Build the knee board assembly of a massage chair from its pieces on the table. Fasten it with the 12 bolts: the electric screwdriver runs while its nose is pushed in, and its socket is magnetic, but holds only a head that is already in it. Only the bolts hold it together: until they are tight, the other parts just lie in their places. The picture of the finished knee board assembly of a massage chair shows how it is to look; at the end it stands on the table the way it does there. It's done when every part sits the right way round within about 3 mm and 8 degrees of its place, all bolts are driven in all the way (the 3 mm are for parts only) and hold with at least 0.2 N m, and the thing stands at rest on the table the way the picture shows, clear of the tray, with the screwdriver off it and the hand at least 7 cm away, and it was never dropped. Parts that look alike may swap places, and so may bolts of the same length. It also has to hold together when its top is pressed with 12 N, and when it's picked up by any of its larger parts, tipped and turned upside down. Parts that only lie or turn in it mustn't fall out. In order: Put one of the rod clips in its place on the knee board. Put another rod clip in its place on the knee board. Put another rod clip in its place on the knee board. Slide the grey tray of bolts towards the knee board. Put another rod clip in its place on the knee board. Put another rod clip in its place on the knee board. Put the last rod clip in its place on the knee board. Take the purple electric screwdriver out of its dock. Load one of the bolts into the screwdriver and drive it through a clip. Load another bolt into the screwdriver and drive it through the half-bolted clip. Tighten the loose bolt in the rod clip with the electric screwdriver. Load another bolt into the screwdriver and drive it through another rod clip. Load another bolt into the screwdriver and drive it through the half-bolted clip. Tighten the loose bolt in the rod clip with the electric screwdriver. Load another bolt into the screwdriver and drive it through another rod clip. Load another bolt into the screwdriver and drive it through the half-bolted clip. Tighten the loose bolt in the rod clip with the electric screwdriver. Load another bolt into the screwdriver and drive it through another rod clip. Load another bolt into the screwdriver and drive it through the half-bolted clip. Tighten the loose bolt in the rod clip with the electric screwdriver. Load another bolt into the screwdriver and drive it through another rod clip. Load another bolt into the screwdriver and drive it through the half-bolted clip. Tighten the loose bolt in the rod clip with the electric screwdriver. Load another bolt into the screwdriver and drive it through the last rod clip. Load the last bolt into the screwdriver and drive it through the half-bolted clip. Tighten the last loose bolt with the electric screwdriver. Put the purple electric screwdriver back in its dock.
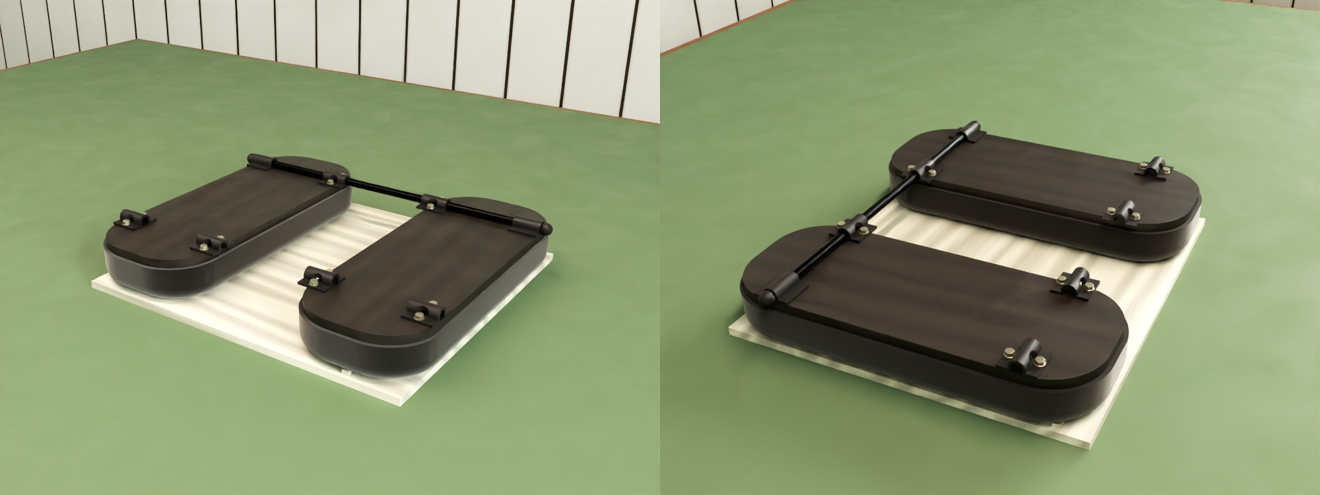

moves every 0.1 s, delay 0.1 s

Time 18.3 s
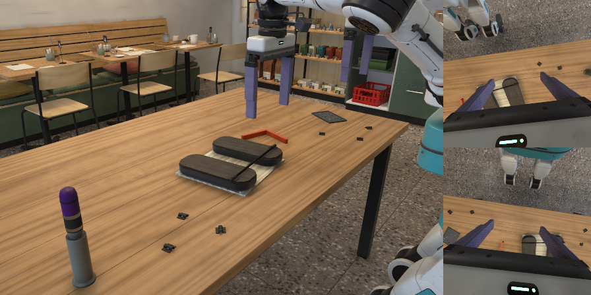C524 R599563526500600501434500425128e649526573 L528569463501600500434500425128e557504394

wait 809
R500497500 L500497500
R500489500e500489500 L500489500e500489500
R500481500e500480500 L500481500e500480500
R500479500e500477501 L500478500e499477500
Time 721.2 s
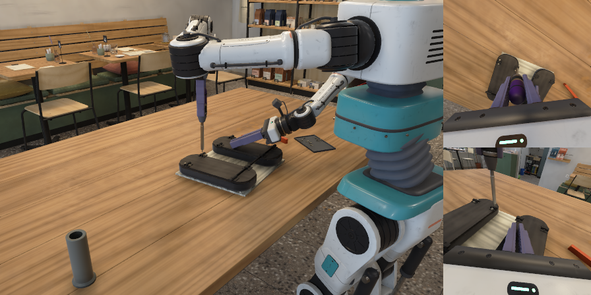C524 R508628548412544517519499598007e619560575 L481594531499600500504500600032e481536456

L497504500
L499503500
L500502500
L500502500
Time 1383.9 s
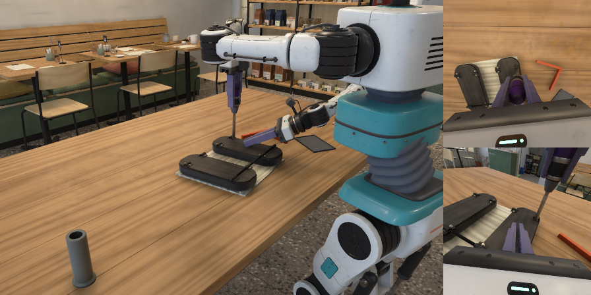C524 R520628551412545517518499598007e639575578 L509598568499600501554500584032e496535495

L499498500
hold
hold
hold
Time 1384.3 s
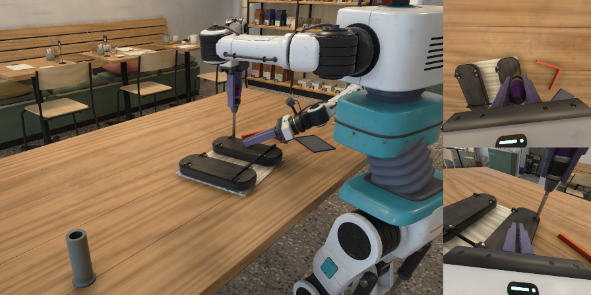C524 R520628551412545517518499598007e639575578 L509598568499600501554500584032e495535494

hold
hold
hold
hold
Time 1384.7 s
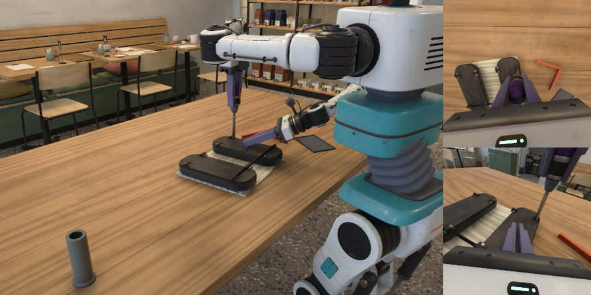C524 R520628551412545517518499598007e639575578 L509598568499600501554500584032e495535494

hold
hold
hold
hold
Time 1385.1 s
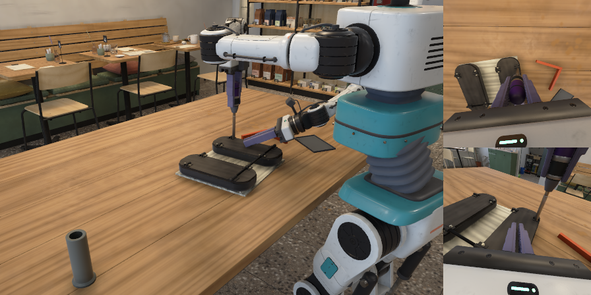C524 R520628551412545517518499598007e639575578 L509598568499600501554500584032e495535494

L500499500499500501500
hold
hold
hold
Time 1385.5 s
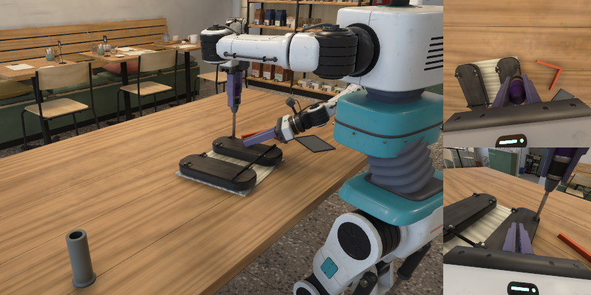C524 R520628551412545517518499598007e639575578 L509598568499600500554500584032e496535495

hold
hold
L499495501
L499489501
